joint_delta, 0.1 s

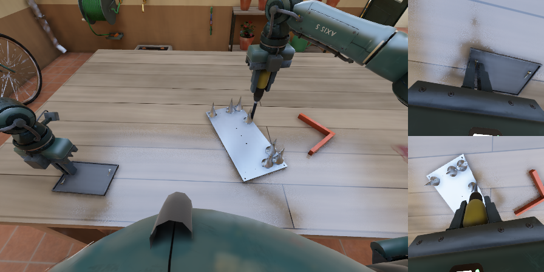R joints 89 38 -80 76 -94 98 37, 557 -243 152, 2 0 -100, 0 -100 0, 35. L joints 92 67 -110 106 -94 73 27, 421 341 15, 0 0 -100, -21 -98 0, 7. Torso joints 300. Base. Camera 106 -10 465, 66 -8 -75, -13 -99 0

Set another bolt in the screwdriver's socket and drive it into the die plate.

R497498497498497499501466 L500500501500500501503499 B500500500
